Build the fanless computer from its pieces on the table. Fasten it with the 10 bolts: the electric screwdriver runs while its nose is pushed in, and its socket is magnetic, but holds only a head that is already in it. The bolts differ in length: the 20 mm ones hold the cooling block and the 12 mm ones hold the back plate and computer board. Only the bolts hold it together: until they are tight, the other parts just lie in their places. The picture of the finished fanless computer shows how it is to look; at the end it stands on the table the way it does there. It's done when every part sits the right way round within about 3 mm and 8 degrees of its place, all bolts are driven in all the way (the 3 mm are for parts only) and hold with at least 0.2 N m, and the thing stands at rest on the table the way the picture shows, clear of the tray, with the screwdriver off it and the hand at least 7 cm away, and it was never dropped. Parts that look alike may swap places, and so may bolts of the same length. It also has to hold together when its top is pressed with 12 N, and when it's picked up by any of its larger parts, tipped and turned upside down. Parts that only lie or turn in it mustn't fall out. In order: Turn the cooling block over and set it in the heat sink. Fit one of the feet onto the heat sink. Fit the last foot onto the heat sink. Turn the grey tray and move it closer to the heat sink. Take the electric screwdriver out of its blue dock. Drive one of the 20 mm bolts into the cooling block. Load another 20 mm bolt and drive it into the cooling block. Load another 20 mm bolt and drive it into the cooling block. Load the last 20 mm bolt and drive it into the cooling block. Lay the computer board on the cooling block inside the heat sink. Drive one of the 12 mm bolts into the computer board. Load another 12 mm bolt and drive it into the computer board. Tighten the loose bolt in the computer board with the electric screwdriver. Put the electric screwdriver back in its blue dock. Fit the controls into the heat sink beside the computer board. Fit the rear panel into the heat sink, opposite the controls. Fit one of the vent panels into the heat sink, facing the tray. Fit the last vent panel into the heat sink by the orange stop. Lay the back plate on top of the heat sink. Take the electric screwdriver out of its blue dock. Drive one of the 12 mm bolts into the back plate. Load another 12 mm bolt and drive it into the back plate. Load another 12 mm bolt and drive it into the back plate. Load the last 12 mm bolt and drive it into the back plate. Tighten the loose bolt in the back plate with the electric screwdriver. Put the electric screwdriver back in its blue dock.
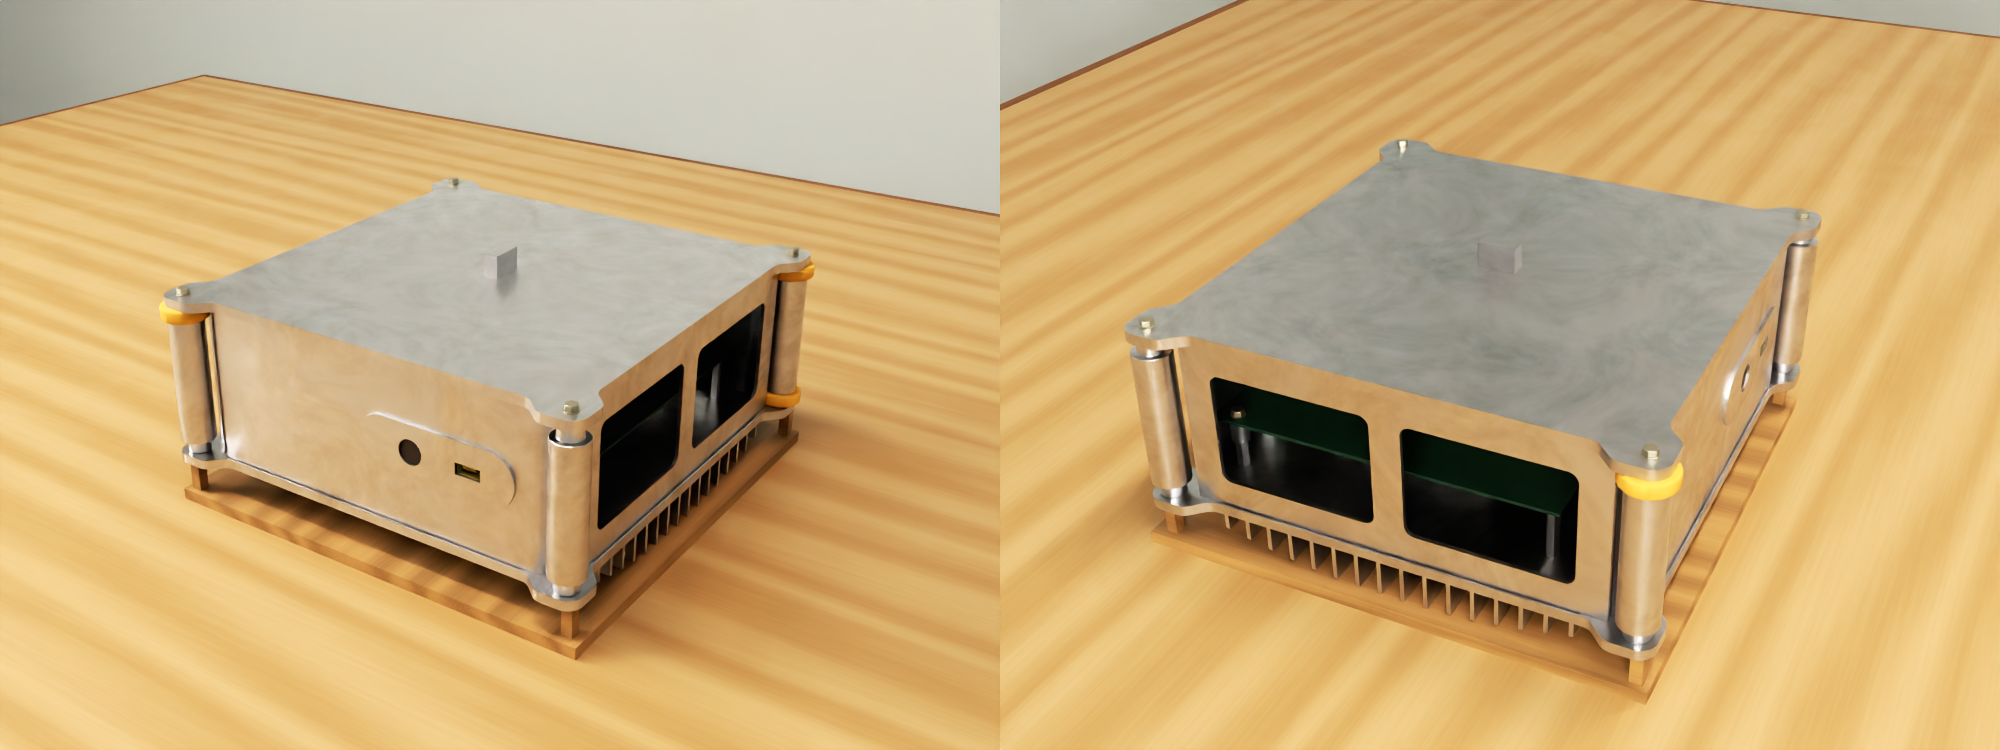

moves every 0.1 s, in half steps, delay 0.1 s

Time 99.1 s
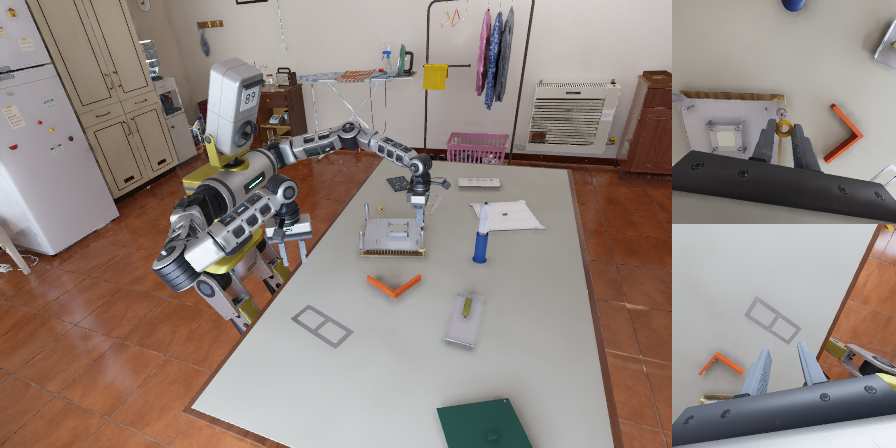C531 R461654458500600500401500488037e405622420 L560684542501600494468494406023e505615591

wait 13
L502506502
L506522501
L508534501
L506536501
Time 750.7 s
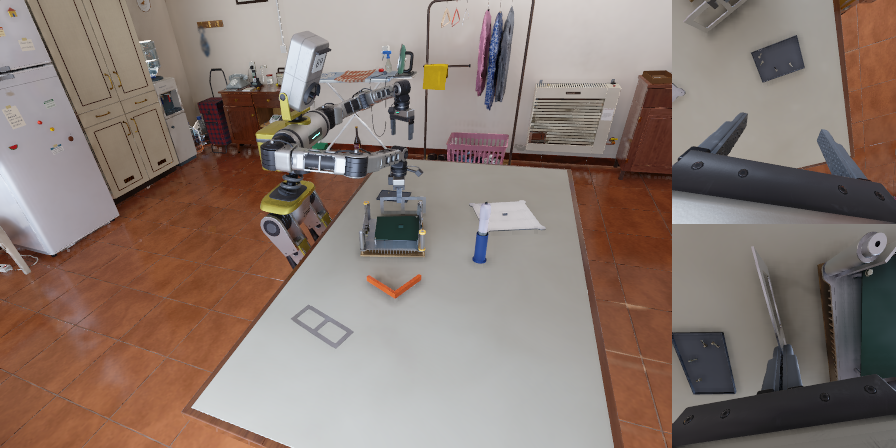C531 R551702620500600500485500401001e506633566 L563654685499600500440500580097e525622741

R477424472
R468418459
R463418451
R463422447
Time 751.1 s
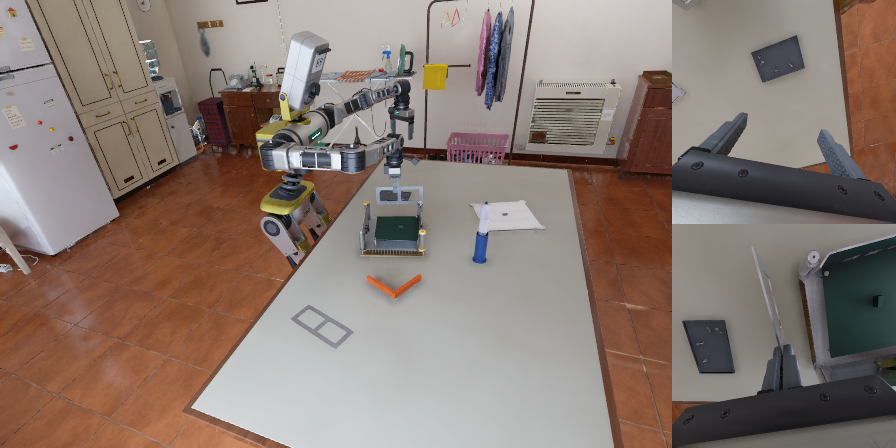C531 R546685614501600500485500401001e504624557 L563654685499600500440500580097e525622741

R467432453
R479450466
R486470479
R493486493
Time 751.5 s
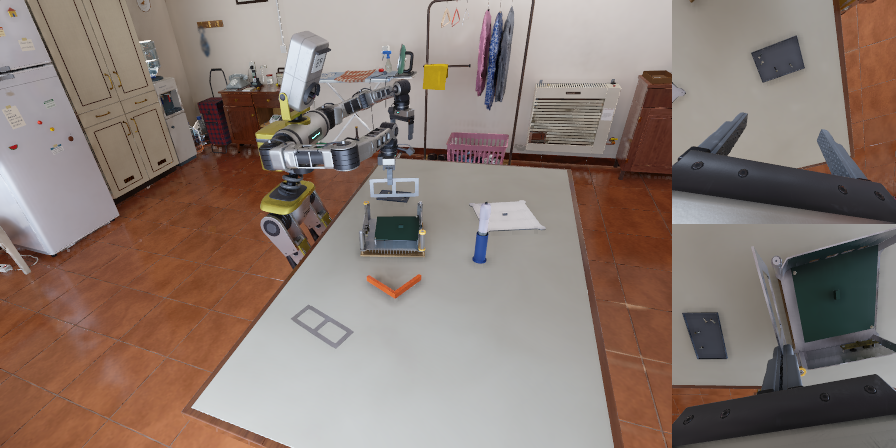C531 R540673605501600500485500401001e499616546 L563653685499600500440500580097e525622741

hold
hold
hold
hold
hold
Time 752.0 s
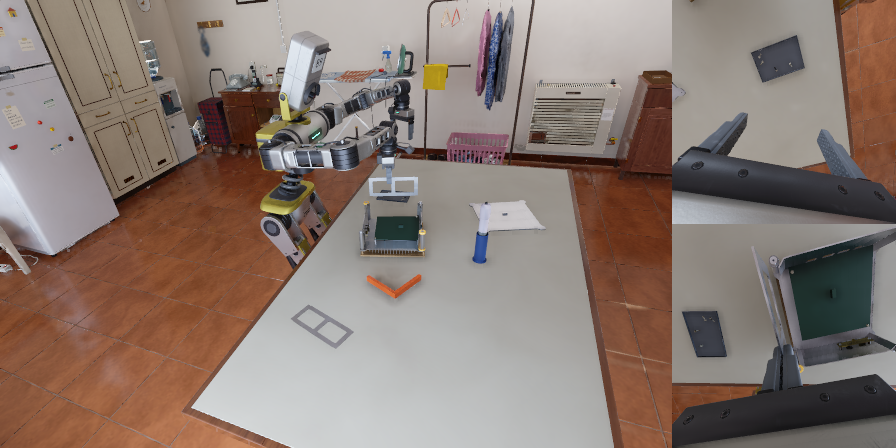C531 R540672604500600500485500401001e498615545 L563654685499600500440500580097e525622741

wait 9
R500504500
R502516500
R502530500
R500542502e502514502
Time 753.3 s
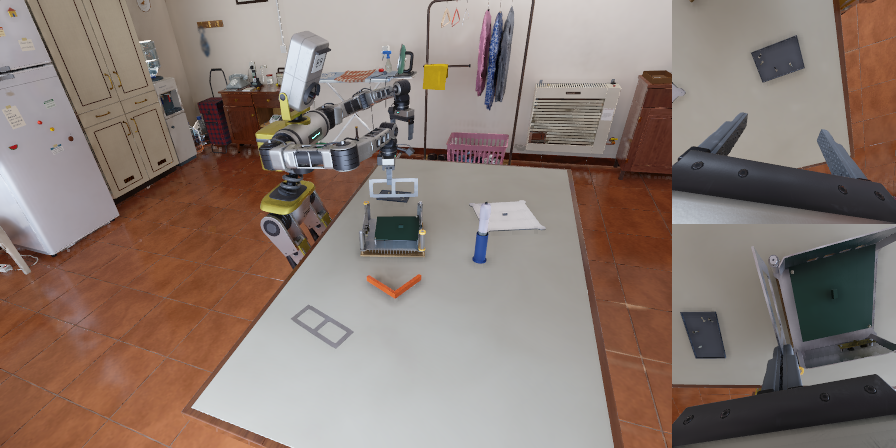C531 R540674604500600500485500401001e499616545 L563654685499600500440500580097e525622741

R500550502
R500552502
R498552502
R498550502
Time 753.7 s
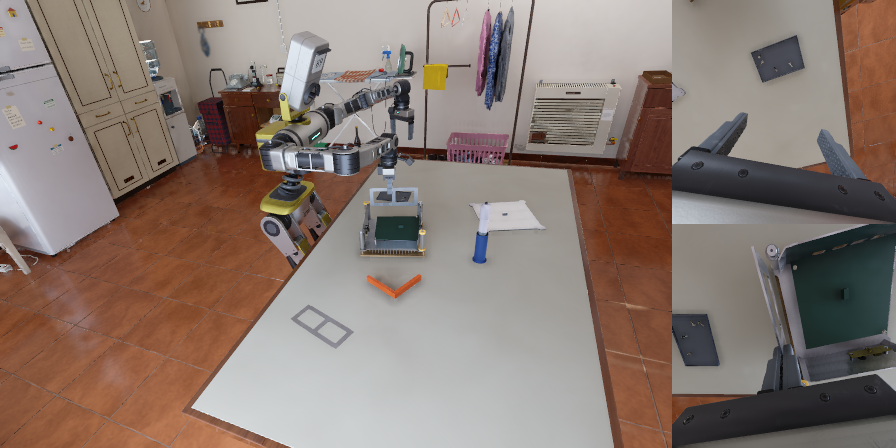C531 R540685605500600500485500401001e499620546 L563654685499600500440500580097e525622741

R498550500
R500542496
R499530492
R499516490
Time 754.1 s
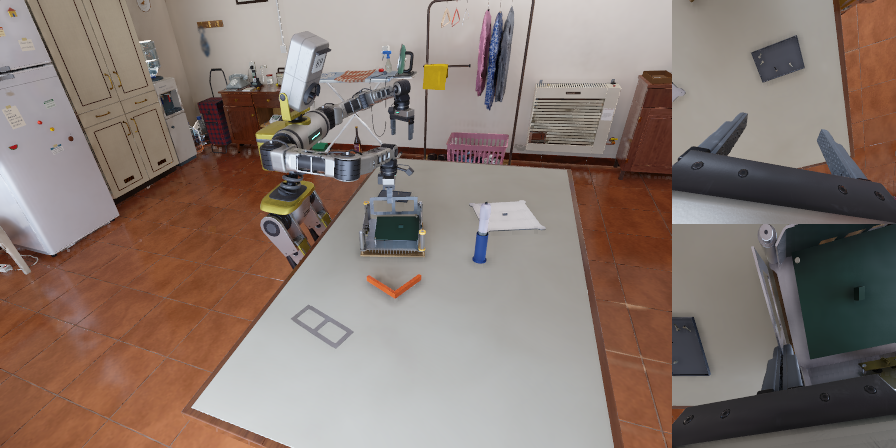C531 R540695604500600499485500401001e499626546 L563654685499600500440500580097e525622741

R499506488
R497502488
R497502488
R499504494
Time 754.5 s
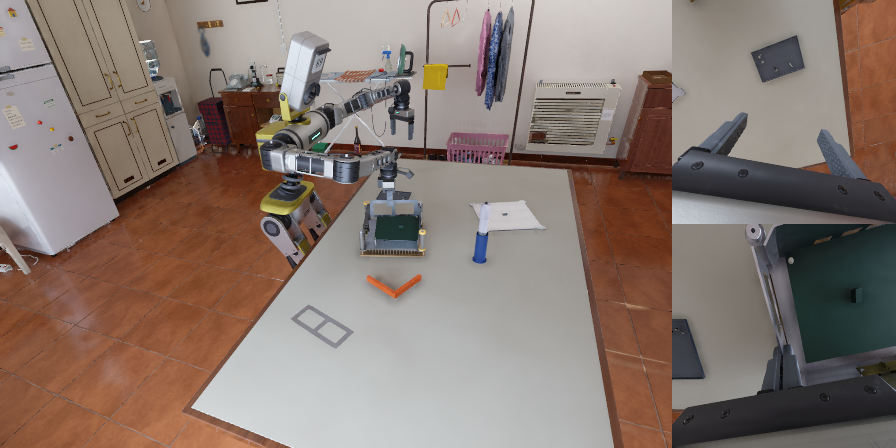C531 R539696602500600500485500401001e498627544 L563654685499600500440500580097e525622741

R500506498
R500508500
R500506500
R500508500
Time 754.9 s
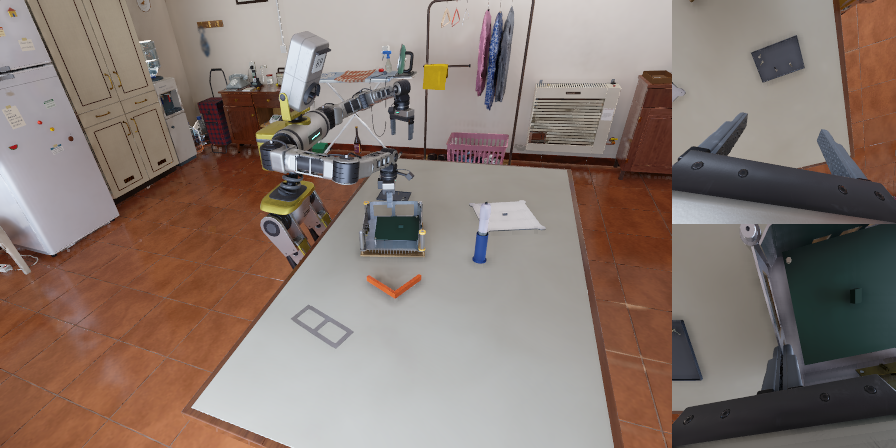C531 R539697601500600500485500401001e498628544 L563653685499600500440500580097e525622741

R500510500
hold
hold
hold
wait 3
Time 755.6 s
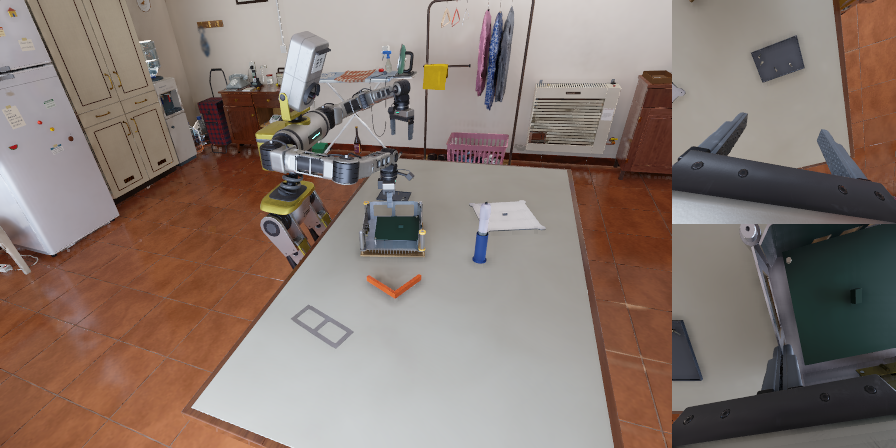C531 R539697601500600500485500401001e498628544 L563654685499600500440500580097e525622741

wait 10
R498506498
R498500498500500502500
R496496500502500502500
R498498500502500502500
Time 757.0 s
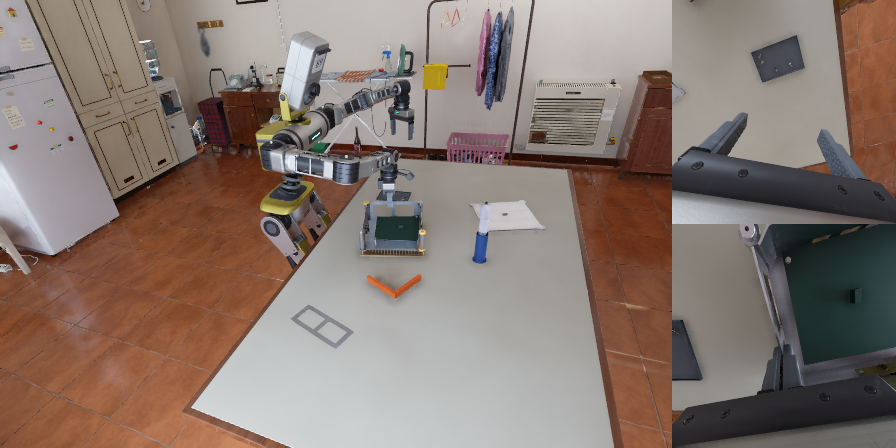C531 R539697601499600500485500401001e498628544 L563654685499600500440500580097e525622741

R500500498
R500502498500500502500
R500502498
hold
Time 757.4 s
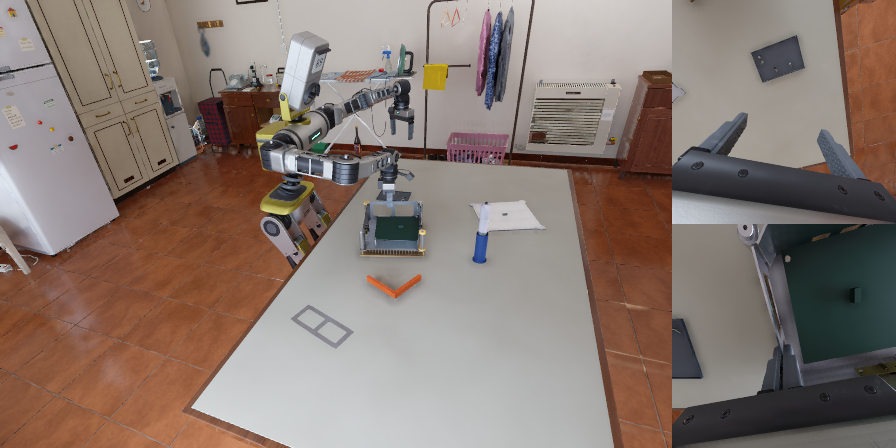C531 R539697601499600501485501401001e498628543 L563653685499600500440500580097e525622741

hold
R500502498
R500502498498502502500
R502502498
hold
R502502500500500500500
R502502500500498498500
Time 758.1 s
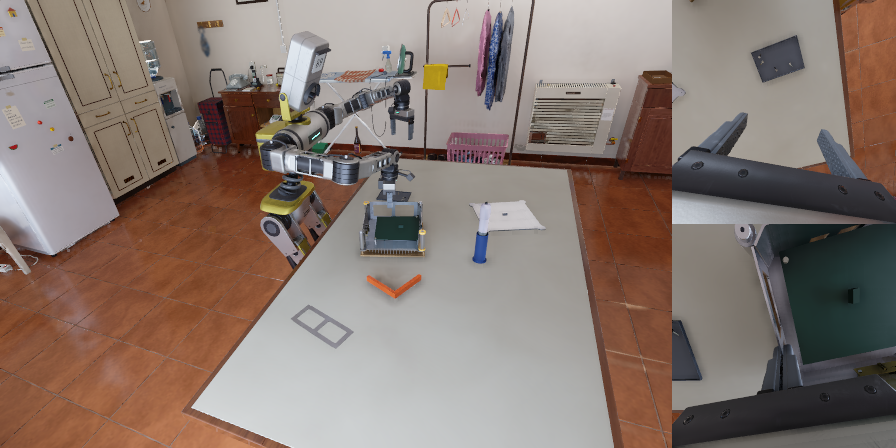C531 R539697601498600500484500401001e498628544 L563654685499600500440500580097e525622741

R502504500
hold
R502506500500500498500
hold
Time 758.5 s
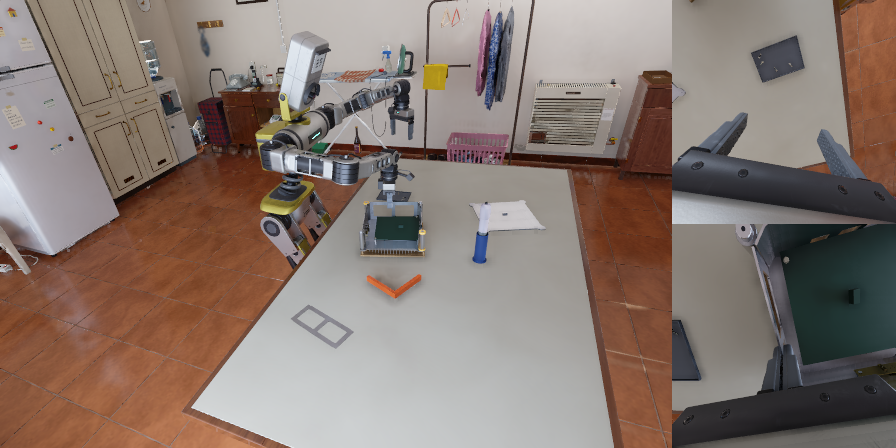C531 R539697601499600500485500401001e498628544 L563653685499600500440500580097e525622741

R502506500502500498500
hold
R502506500500498500500
hold
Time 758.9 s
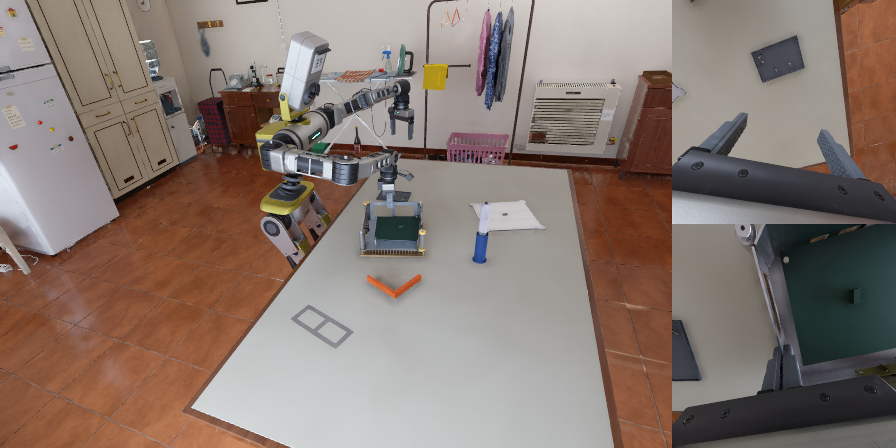C531 R539698601500600500484500401001e498628543 L563653685499600500440500580097e525622741

hold
R500504500
R500504500502500500500
hold
hold
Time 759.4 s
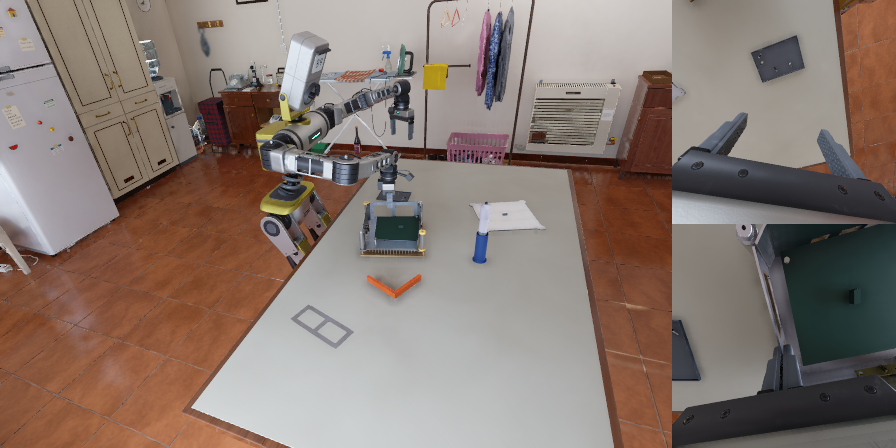C531 R539698601500600500485500401001e498628543 L563654685499600500440500580097e525622741

hold
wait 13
R502502500498500500500
R502500500
R502500498498498500500
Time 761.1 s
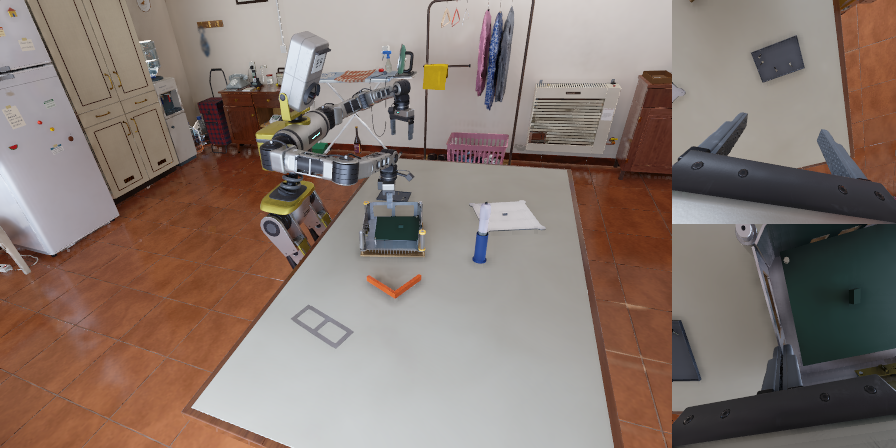C531 R539698601500600500485500401001e498628543 L563654685499600500440500580097e525622741

R500500498498498500500
hold
R498500500
R498500500502500500500
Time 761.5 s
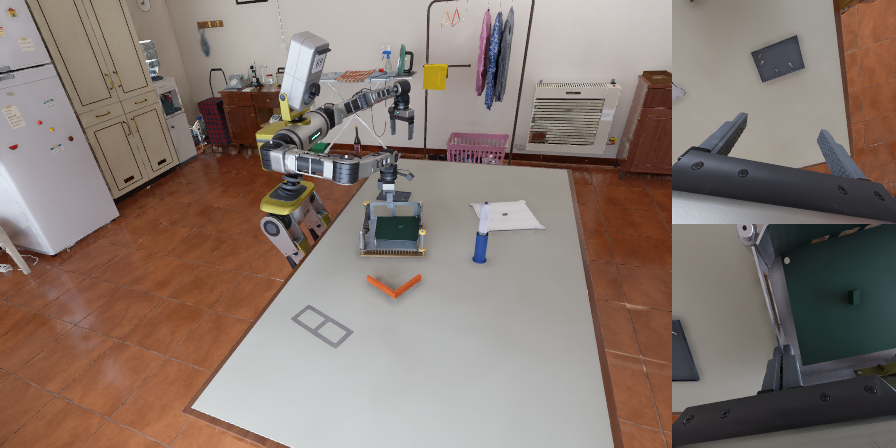C531 R539698601500600499485499401001e498628544 L563654685499600500440500580097e525622741

hold
R500502500502500500500
R500502500500500500514
R500500500500500500505
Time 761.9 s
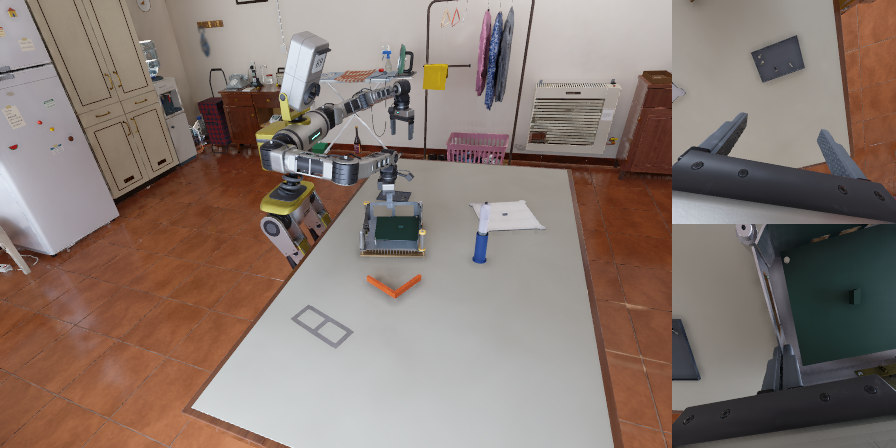C531 R539698601500600500485500401007e498628543 L563653685499600500440500580097e525622741

hold
hold
R500500500500500500506
hold
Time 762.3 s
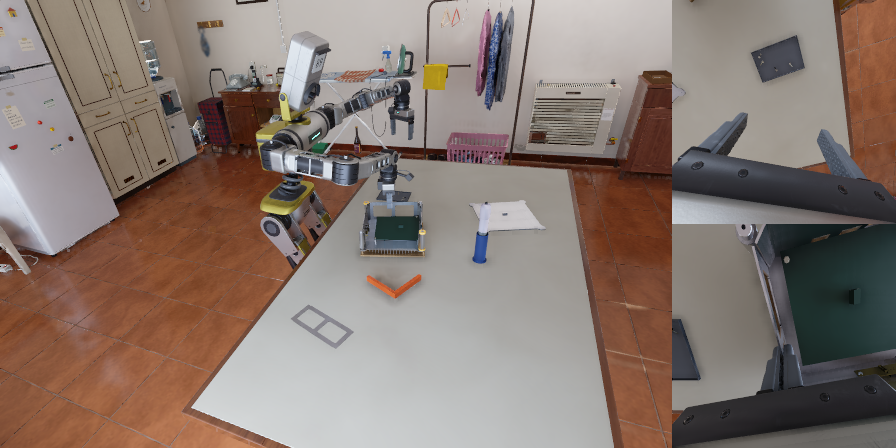C531 R539698601500600500485500401002e498628543 L563654685499600500440500580097e525622741

hold
hold
hold
hold
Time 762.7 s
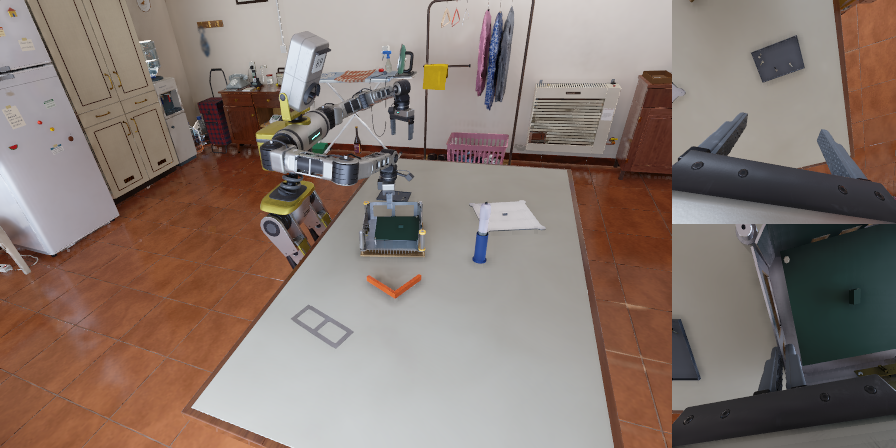C531 R539698601500600500485500401006e498628543 L563654685499600500440500580097e525622741

hold
hold
R500500500500500500506
hold
hold
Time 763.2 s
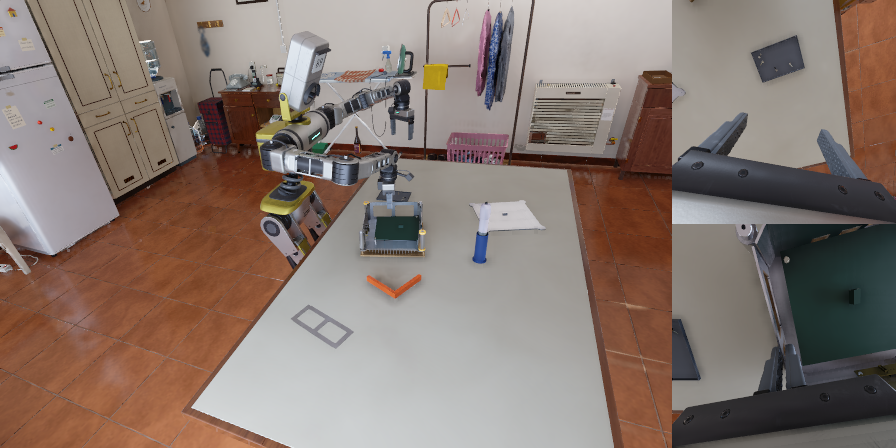C531 R539698601500600500485500401006e498628543 L563654685499600500440500580097e525622741

hold
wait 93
R500500500500500500505
R500498500
R500494500
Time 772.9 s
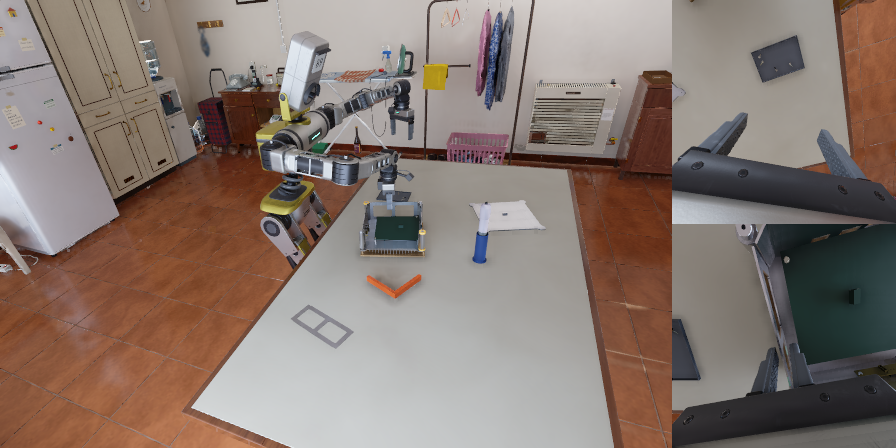C531 R539698601500600500485500401017e498628543 L563654685499600500440500580097e525622741

R502486500
R502480500
R500472500
R498464500500500500503
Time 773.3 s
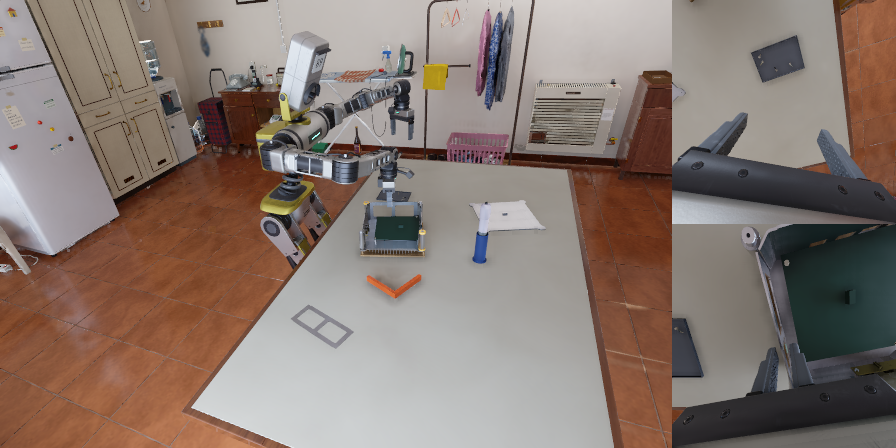C531 R539694601500600500485500401017e498627543 L563654685499600500440500580097e525622741

R498458500
R495456494500504500500
R485454473500520500500
R475456450500540500505
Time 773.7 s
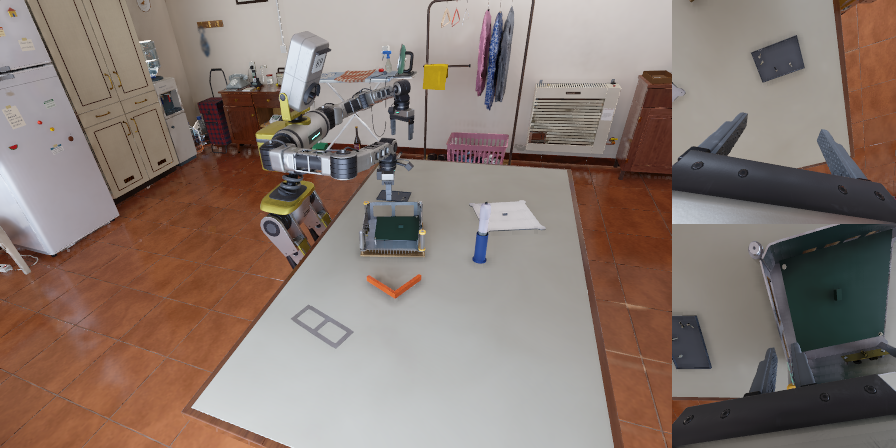C531 R538685600500600500483500402020e497622542 L563654685499600500440500580097e525622741

R465478429500556502500
R460502415500566502506
R453512408500570500500e429496430
R449508408500572500506
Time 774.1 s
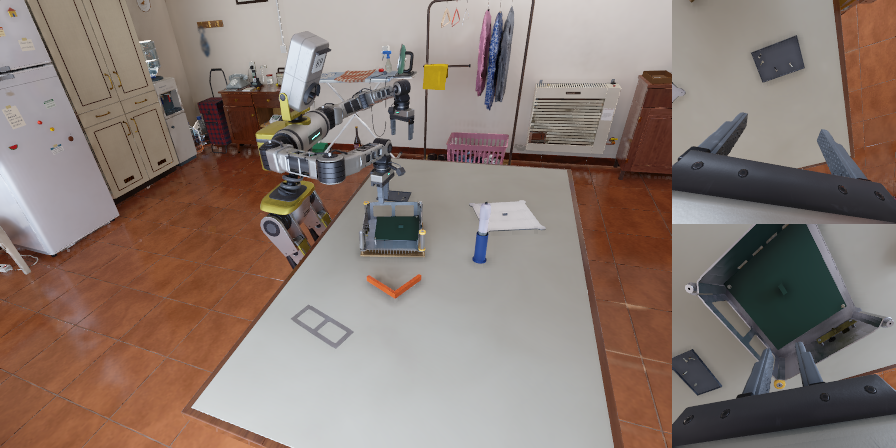C531 R530682584500600500443500418031e487619529 L563654685499600500440500580097e525622741

R451506410500572500500
R455506410500572502506
R457508410500572502500
R455510410500570502506
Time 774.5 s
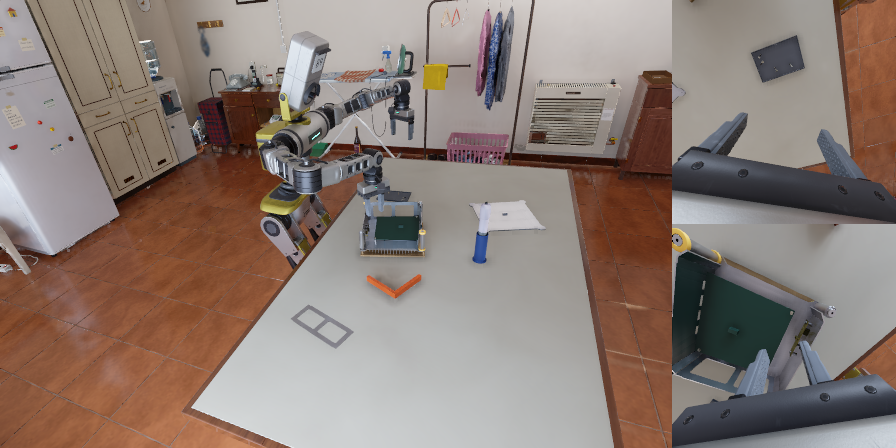C531 R520683564500600501409501459043e470619516 L563654685499600500440500580097e525622741

R455510410498570500500
R453508410498572500506
R453508408500572500500
R453508408500570502505
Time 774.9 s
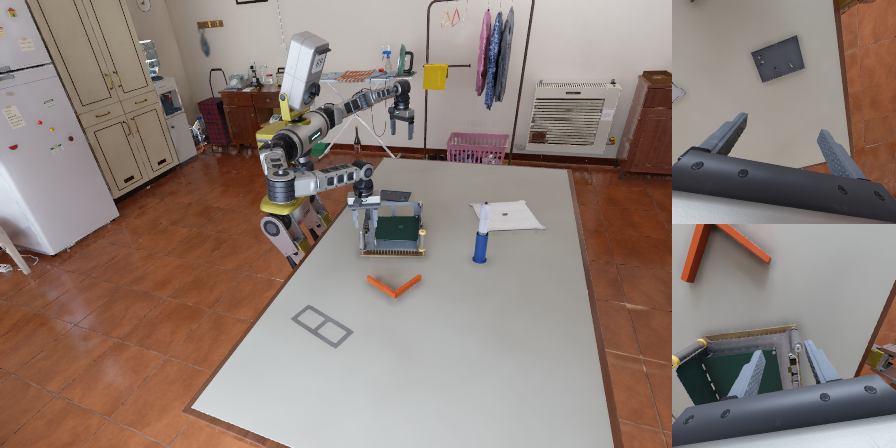C531 R510685544500600500401500512055e451621509 L563654685499600500440500580097e525622741

R453508408500570502500
R453508408500572500506
R455510410498572500500
R457510410498570500506
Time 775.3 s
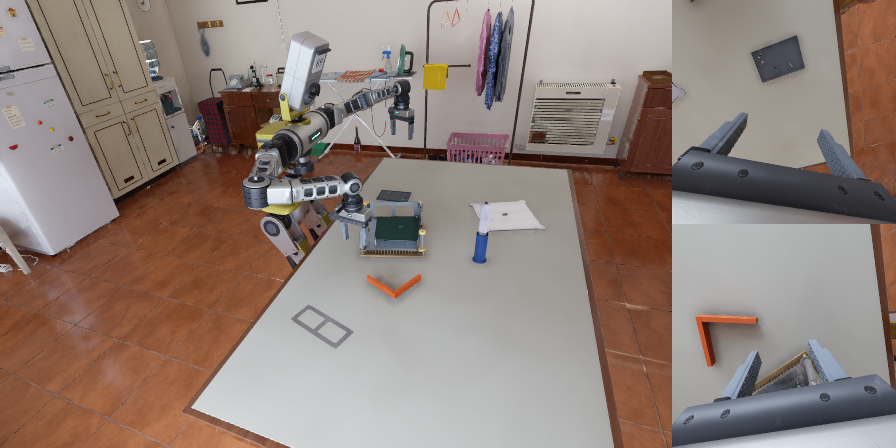C531 R500687524500600501421500561066e432623507 L563654685499600500440500580097e525622741

R455510410500570500500
R453508408500570500506
R455508408500570502500
R457510406500572500506
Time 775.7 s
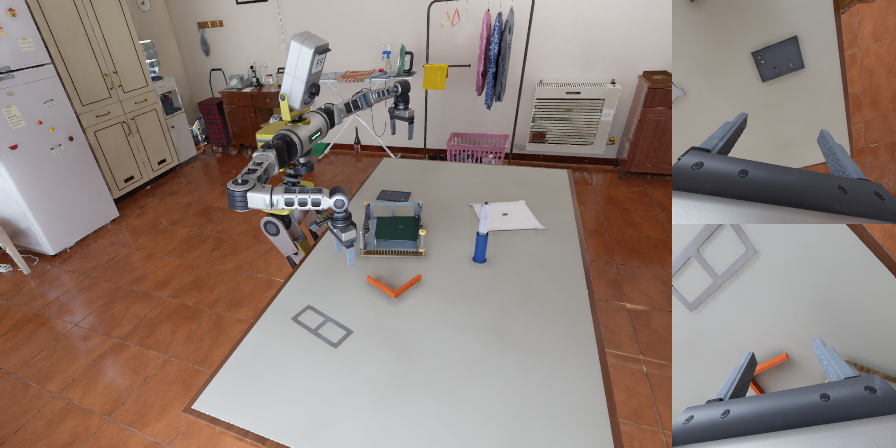C531 R491689504500600500463500593078e420624508 L563653685499600500440500580097e525622741

R455510408498572500500
R453510408498570500506
R453508410498570500500
R451508410500570500505
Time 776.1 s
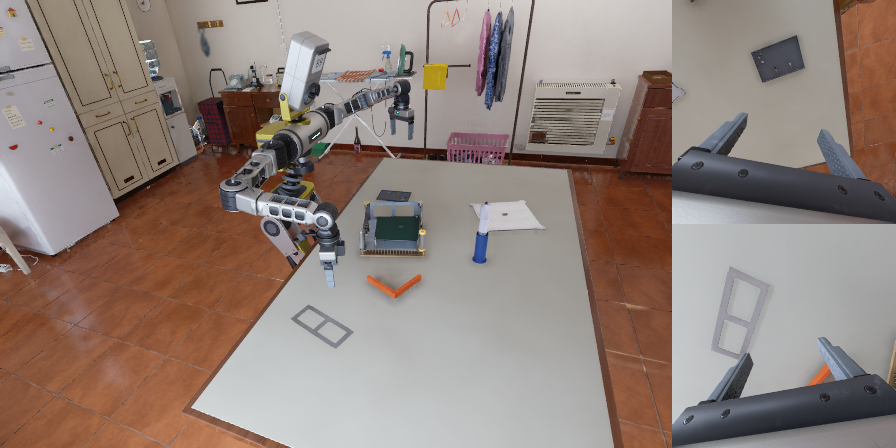C531 R481691484500600500516500599090e414624509 L563654685499600500440500580097e525622741

R456508416500566500500
R463508425498560500500
R473506444498544500500
R483504463500528500500
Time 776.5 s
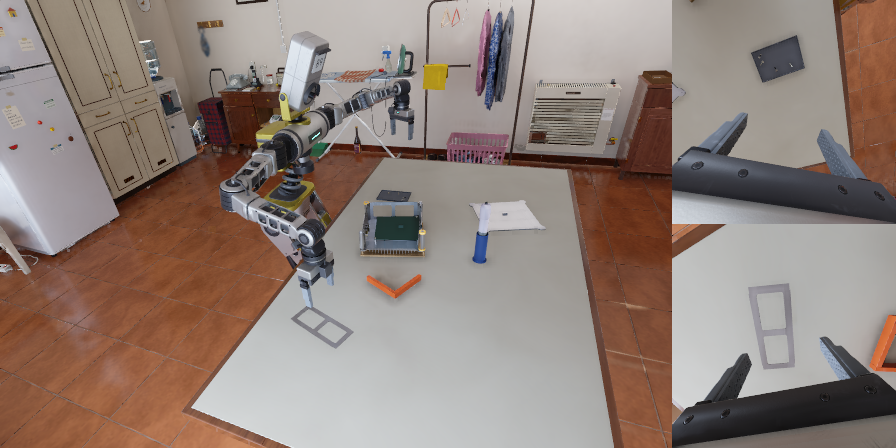C531 R472693467500600500560500580095e414625509 L563654685499600500440500580097e525622741

R492502483500514500500
R497500494498504502505
R500500500
R502500502500498500497
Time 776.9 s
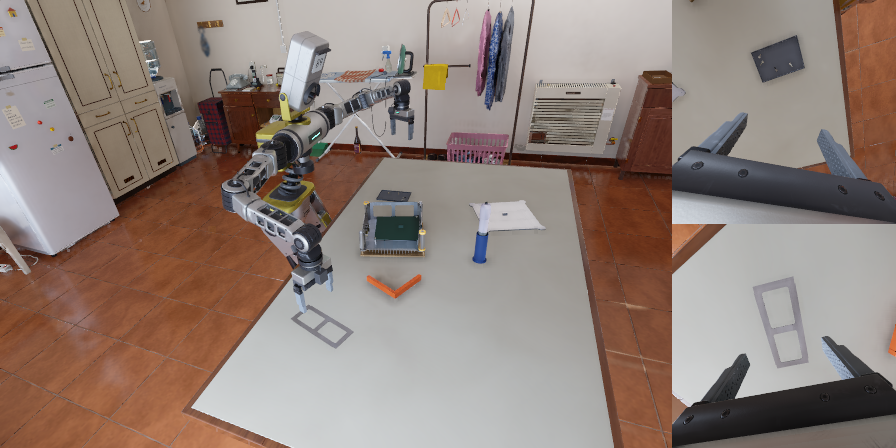C531 R470693464500600500567500574100e416625509 L563654685499600500440500580097e525622741

hold
R500500500
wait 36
R500502500
R498514502
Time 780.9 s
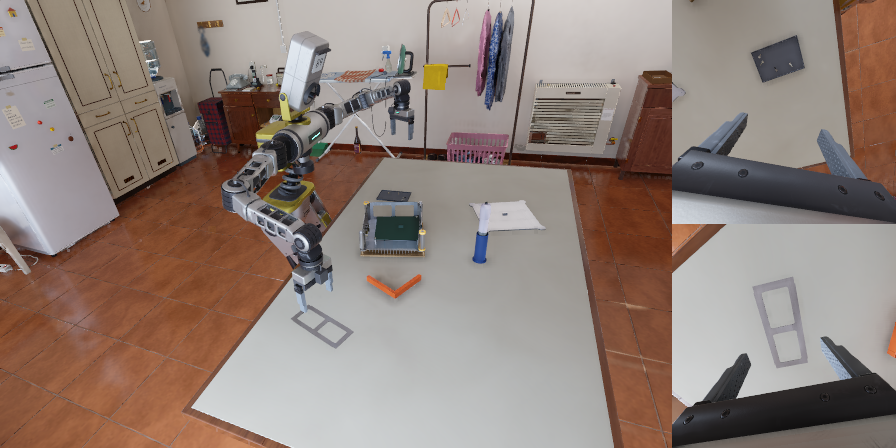C531 R470693464500600500566500575097e416625509 L563654685499600500440500580097e525622741

R496530504
R496540504500502500500
R498544502
R496546502
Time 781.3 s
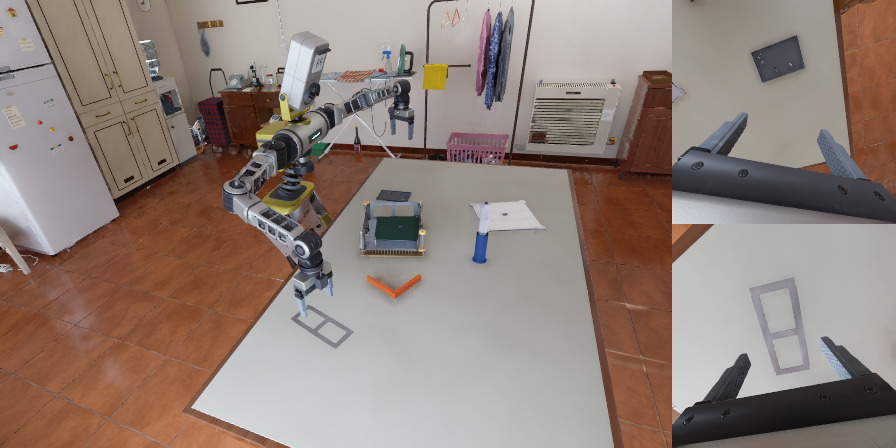C531 R470700464500600500567500574097e416626509 L563654685499600500440500580097e525622741

R494544503
R496538500
R498532500
R498528502
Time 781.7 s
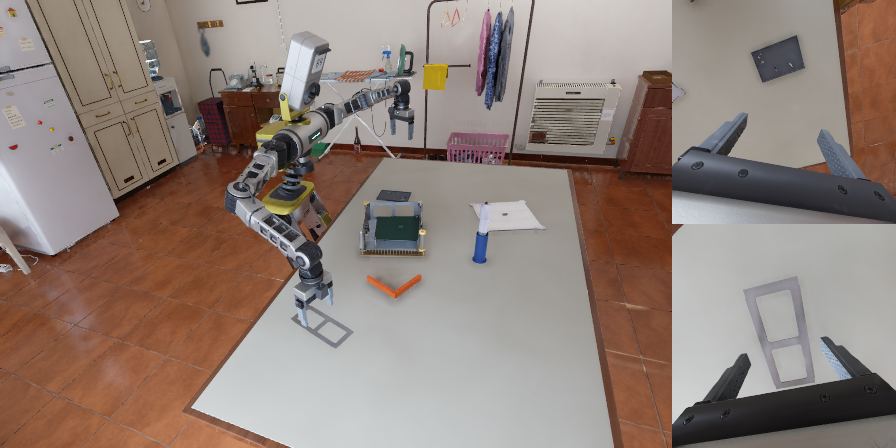C531 R469709465500600500567500574097e418627509 L563654685499600500440500580097e525622741

R498526502
R500526500
R500524500
R500520500
